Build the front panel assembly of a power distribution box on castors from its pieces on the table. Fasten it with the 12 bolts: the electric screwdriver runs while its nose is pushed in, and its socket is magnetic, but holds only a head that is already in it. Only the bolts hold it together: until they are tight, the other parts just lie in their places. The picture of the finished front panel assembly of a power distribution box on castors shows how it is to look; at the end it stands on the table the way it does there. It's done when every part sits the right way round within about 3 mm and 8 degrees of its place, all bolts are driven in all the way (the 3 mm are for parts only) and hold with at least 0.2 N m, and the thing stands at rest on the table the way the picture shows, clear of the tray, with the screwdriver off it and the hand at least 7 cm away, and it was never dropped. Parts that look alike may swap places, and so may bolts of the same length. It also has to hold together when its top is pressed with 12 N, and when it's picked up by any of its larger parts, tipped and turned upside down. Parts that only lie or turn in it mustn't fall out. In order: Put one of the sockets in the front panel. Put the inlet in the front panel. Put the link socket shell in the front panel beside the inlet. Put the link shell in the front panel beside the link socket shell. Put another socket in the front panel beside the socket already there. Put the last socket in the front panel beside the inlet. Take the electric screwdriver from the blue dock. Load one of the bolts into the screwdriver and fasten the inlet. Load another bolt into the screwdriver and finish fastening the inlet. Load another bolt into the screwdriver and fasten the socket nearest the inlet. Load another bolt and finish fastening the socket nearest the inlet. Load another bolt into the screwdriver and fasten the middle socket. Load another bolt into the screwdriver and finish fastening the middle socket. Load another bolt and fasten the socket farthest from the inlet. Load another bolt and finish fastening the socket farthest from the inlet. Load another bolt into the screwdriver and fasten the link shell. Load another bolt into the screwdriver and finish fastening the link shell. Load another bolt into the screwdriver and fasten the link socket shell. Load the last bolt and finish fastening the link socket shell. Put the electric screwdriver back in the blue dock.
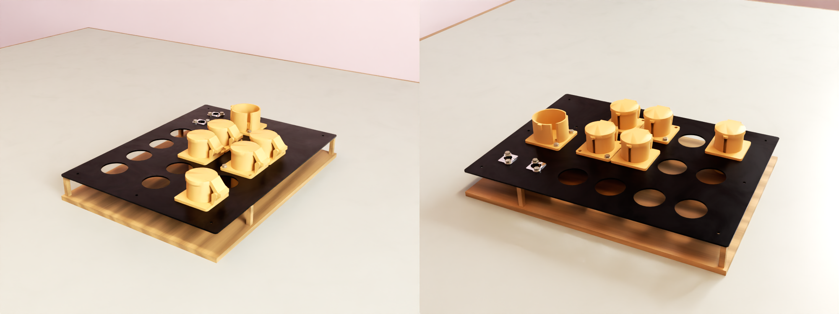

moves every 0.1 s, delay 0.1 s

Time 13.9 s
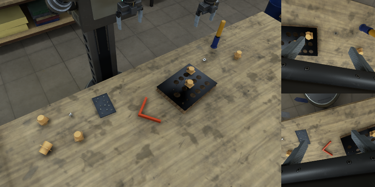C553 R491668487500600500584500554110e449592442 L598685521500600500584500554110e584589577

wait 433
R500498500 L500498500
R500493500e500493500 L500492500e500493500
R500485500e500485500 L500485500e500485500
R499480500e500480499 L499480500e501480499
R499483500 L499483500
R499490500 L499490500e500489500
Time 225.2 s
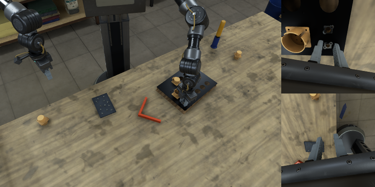C553 R394697421500600499435500576028e351609461 L569752423501600500550500414027e573650475

R495511490500496500500 L500490500
R491519483500492500500 L500484500
R486527478500488500500 L500477500
R482534472500486500500 L501468501
R481536469500484500500 L501460505
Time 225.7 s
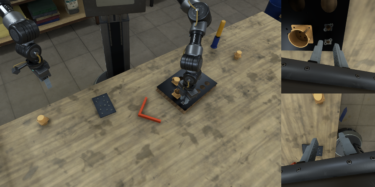C553 R390705414500600500425500567053e352614458 L569745423501600500550500414027e575645476

R480538468499483500500e511528487 L503455512500502500500
R480538469499483500500 L507455521500503500500
R479538470499484500500e514534488 L511457530500504501500
R481537472499485500500 L513459536501505501500e534467530
R484535476499487500500e518532489 L513460539501505501500
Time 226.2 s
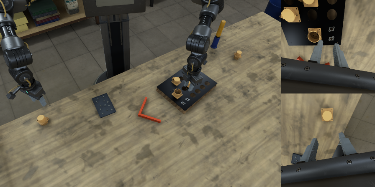C553 R379724399501600501410500544053e359627452 L572723432501600499547499412027e587630483

R489531482499490501500 L512460538501505501500
R493532491 L512462539501505500500
R497528496499498500500 L511463537501505500500
R499521498 L511465534500505501500
R499514499 L509471528500504501500
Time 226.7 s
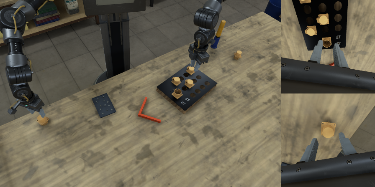C553 R375739393500600500406500533053e367640447 L578704450501600499539499408027e602616500

L507480520e507486520
L504489511501502500500
R500500500
L500498501
hold
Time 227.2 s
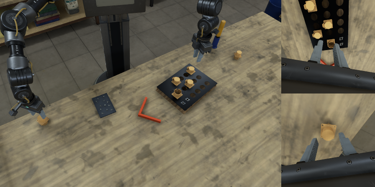C553 R375742393500600500406500533053e367643448 L580697457500600499535499406027e607610509

hold
hold
hold
hold
hold
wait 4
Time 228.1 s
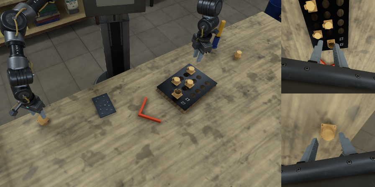C553 R375742393500600500406500533053e367643448 L581697457500600500535500406027e607610509

hold
R500501500
R500504500
R500509500
R500514500
R500515500
R501513500
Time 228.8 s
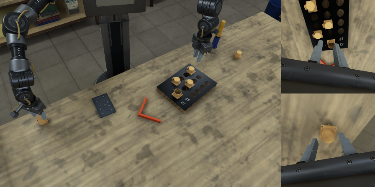C553 R375746393500600500406500533053e368645447 L581697457500600500535500406027e607610509

R501509500
R501507500
R500505501
hold
R499501500
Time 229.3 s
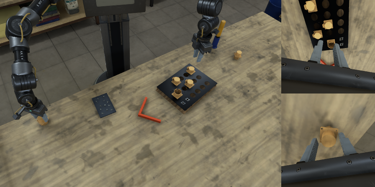C553 R375750393500600500406500533053e370649447 L581697457500600500535500406027e607610509

hold
R500501500500500500460
R500500500500500500460
R500500500500500500460
R500500500500500500460
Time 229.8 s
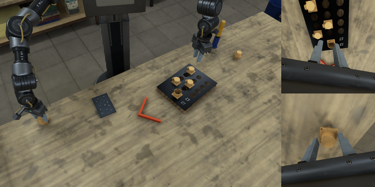C553 R375750393500600500406500533041e370649447 L581697457500600500535500406027e607610509

R500500500500500500466
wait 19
L500500500500500500529
R500497500 L496500500500500502500
R500491500 L490500499499500506500
R500481500 L482501498497501511500
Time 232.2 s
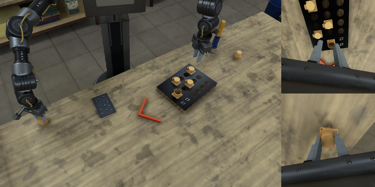C553 R375750393500600500406500533032e370649447 L580697457499600500535500406035e607610509

R500470501 L475501497495501516500
R505463503500500499500 L470500497494502518500
R511461506501500496500 L468499497494502520500e512514516
R522465511503500491500 L467500497494502520500
R533472517504500486500 L467499497494501520500
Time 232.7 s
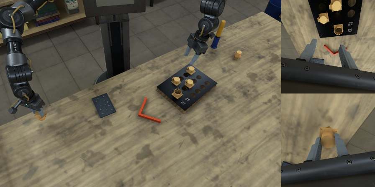C553 R377736394502600500406502533032e364639448 L568697456474596493533502406056e612616515

R543478522505500483500 L467499497494501520500
R548482526505501481500 L468498497494502520500
R549483526505501480500 L468498497493502520500
R549484526506501479500e482504510 L468497497493502520500
R549484525506501479500 L468498497494502521500
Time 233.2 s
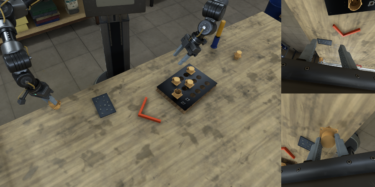C553 R397725404529596506410525535032e354636453 L552697454444581486529503404056e617626521

R549483525505501480500 L469498497494502521500e504521505
R548483524505501480500e486514509 L469498497494501520500
R549483524505500479500 L469497497494501520500e501522502
R548485525505500479500 L469499498494502520500
R549481524505501479500 L470495496493502521500
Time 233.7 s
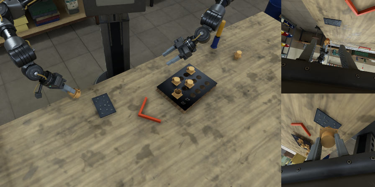C553 R421717415559580513423551539032e348641458 L536696453420557481525504403056e618637523

R548482525506501479500 L470497497494501520500
R549481525505501479500 L470497498494501520500
R548481525505501479500 L470497498494502520500
R547482524505501480500 L470497498494502520500
R547482525505501479500 L468497497494501519500
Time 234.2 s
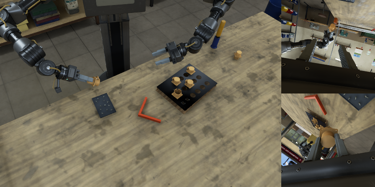C553 R445707427582555517444570544032e345652461 L522694452405525480521502402056e616650521

R546482524505501479500 L467498496495501516500e485530484
R546481525505501479500e510530502 L467498495497501511500
R545481524505501480500 L468499495498500506500
R544482524505501480500 L472499495
R540484521505501482500 L479500497
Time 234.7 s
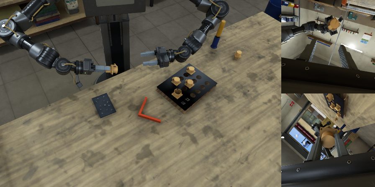C553 R468698438596523519471581550032e349666462 L506693450402501482518500402056e609663513

R532486517504501485500 L488499498
R522490512503500490500
R512495507501500494500
L500500500
hold
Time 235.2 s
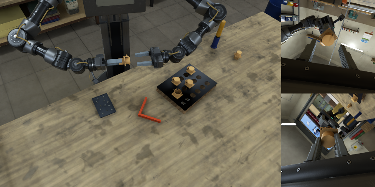C553 R482692446598501519489583555032e357678463 L500693449402500481519500402056e606665510

hold
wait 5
L499500500
L495500499
L490500499
L485500498501499499500
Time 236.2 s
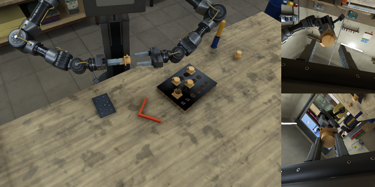C553 R482692446598500519490583555032e357678463 L499693449402500481519500402056e606666509

L483500497501498499500
L483500496
L486500497500499499500
L490500498e495498491
L494500499
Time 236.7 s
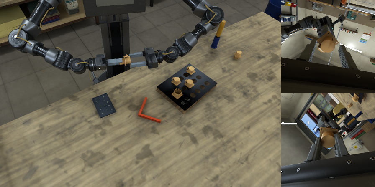C553 R482692446598500519490583555032e357678463 L491693448402502479521500402056e602667506

L496500499
R500499500
hold
L500500501500500500460
L500500500500500500460
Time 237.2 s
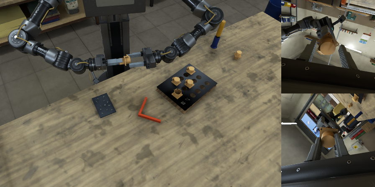C553 R482692446598500519490583555032e357678463 L490693447402502479521500402056e602667504

L500500500500500500460
L500500500500500500460
L500500500500500500490
L500500500500500500490
L500500500500500500490
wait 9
R500499500500500500515
hold
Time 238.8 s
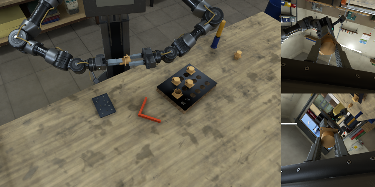C553 R482692445598500518490583555032e357678463 L490693447402502479521500402036e601667504

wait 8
R500500501
hold
hold
R500500500
hold
hold
hold
hold
hold
hold
hold
R496500500 L503499501
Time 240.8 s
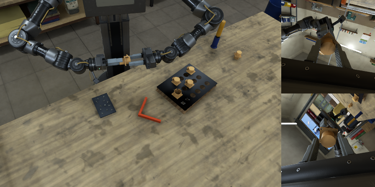C553 R482692446598500518490583555047e357678463 L490693447402502479521500402036e602667504

R491500499 L508499503
R481500496 L516500505500500499500
R473500494 L523502506500501497500
R466501492500500504500 L530506508500503492500
R464502491499500508500e474474506 L532510509500504487500
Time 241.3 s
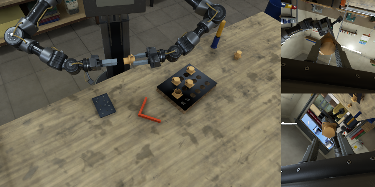C553 R474692444598500518489583555047e352676465 L497694449402505480520500402036e605665507

R464502490498501513500 L533513510501505482500
R465503490497501517500 L533515510501505480500
R467504491497501520500 L533515510501506480500
R468504490497501521500 L533516511501506480500e507468503
R469503490497501521500 L533516511502506480500
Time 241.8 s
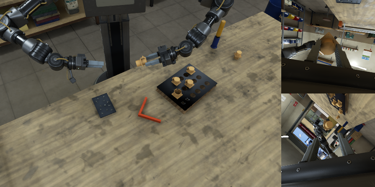C553 R457694440595526516469579552047e341662468 L513700454407534488511496401036e612651512

R468503489497500521500 L534515510502505480500
R467503490497500520500 L534515510501506480500
R466503489497501521500 L535515511501506480500
R467503490497501521500 L535515511501506480500e498474497
R468502490497501521500 L536515510501506480500
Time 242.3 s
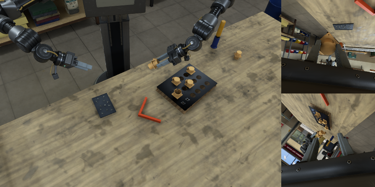C553 R440695434580558513444566550047e336648468 L530708459423563497500495400036e614638513

R468502490497500521500 L536515510501506479500
R467502490497500521500 L536515510501505479500
R466503490497501521500 L536514510501505480500
R466502489496501521500e508477493 L537514510502506480500
R466502489496501521500 L537514510502506479500
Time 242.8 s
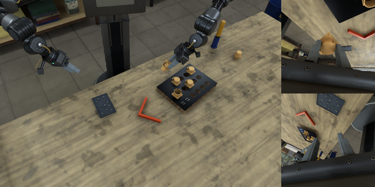C553 R423696430556583508425546549047e338637466 L548715463448585503490498400036e612628512

R466502489497500521500 L537514509501506479500e495493492
R466502489497501521500e513473492 L536514509501505480500
R466501489497501521500e514468493 L537515509501505480500
R466501490497501521500e516467494 L533518508501505482500e496506492
R466499489497501521500e518466493 L528522507501504485500
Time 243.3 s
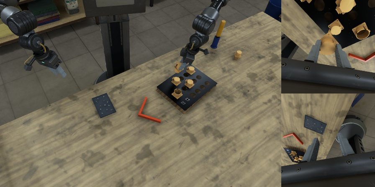C553 R406697425524597503415520548047e343624463 L567723468480598508482504402036e610625508

R470499491497501518500e517472494 L518528505501503490500
R477499492498500514500 L509530502
R485501496499500509500e510489497 L502528501
L500520500
L499511500499500500500
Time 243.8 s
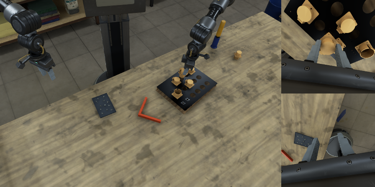C553 R394697421501600500413500549047e350613460 L573736469492599510479508403035e608631504

R500499500 L500505500
hold
R500500500
L499500500
hold
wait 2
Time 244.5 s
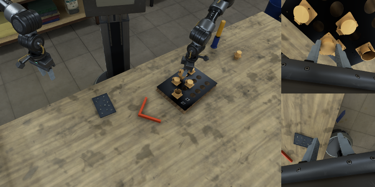C553 R394697421500600500413500549047e350612460 L573738469492599509479507403035e608634504

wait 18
L500501500
L500503500500500499500
L500505500
L500505500
L500504500
L500503500
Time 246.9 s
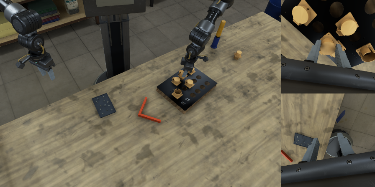C553 R394697421500600500413500549047e350612460 L573740469492599509479507403035e607635503

L500503500
hold
L501501500
L501501499
hold
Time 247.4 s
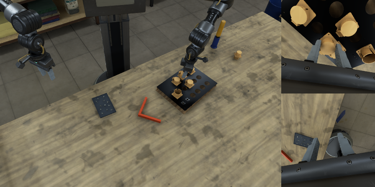C553 R394697421500600500413500549047e350612460 L573741469492599509479507403035e607635503

L501500499
L501500500499500499500
L500501500497500497500e502503503
Re500500500 L499501501496500496500
L498501502495500496500e504507505
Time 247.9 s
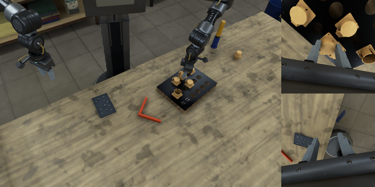C553 R394697421500600500413500549047e350613460 L573741469493599508479506402035e607636503

L498499502495500496500
L497502502495500496500
L498500502496500497500
L498500501
hold
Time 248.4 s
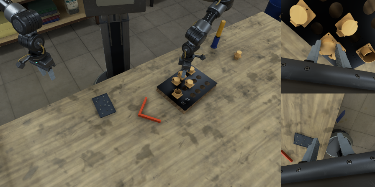C553 R394697421500600500413500549047e350612460 L572742470501600500479500402035e608638505

hold
hold
hold
L499500500500500500500
hold
hold
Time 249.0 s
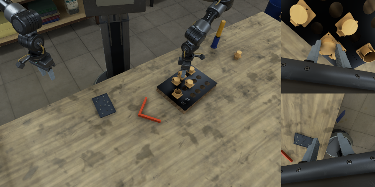C553 R394697421500600500413500549047e350612460 L572742470501600500479500402035e608638505

L500500500
hold
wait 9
L500502500
L500505500
L500508500500500499500
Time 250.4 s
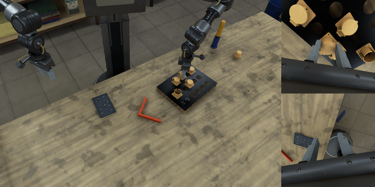C553 R394697421500600500413500549047e350612460 L572742470501600499479500402035e608638505

L500510500
L500510500
L500508501
L500506500
L500504500
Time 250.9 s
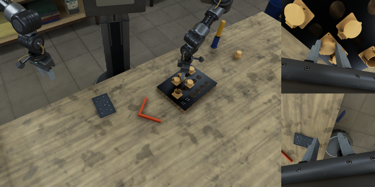C553 R394697421500600500413500549047e350612460 L572747470502600500479500402035e607641504

hold
hold
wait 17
L500501500500500499514
L500501500500500499505
hold
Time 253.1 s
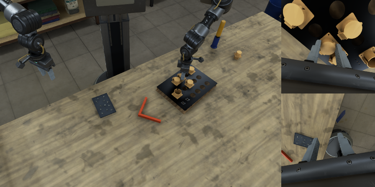C553 R394697421500600500413500549047e350612460 L572747470502600499479500402038e607641503

hold
hold
hold
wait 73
L500498501
L500494501
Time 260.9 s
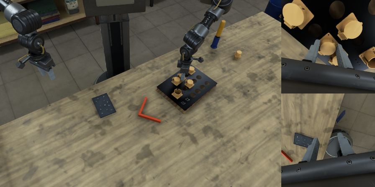C553 R394697421500600500413500549047e350612460 L572747470503600499479500402040e607642503

L500489500
L500484500
L500477500
L502468501
L509463504500500500513
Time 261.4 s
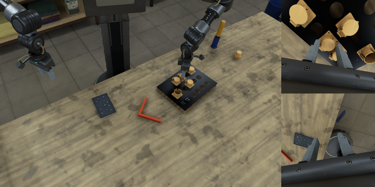C553 R394697421500600500413500549047e350612460 L572741470503600499479500402040e608638504

L522469513500499501500
L536481522500497501500
L546493527500496500500
L549499528501496500500
L550502528501497500500e517501546
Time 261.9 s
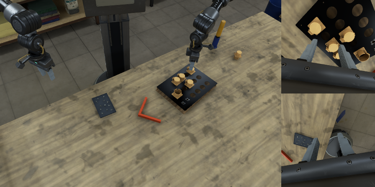C553 R394697421500600500413500549047e350612460 L585729477502600499482499402053e617631520

L549502528500496500500
L548501528500496500500
L548501528500496500500
L549502528500497500500
L549502528500496500500
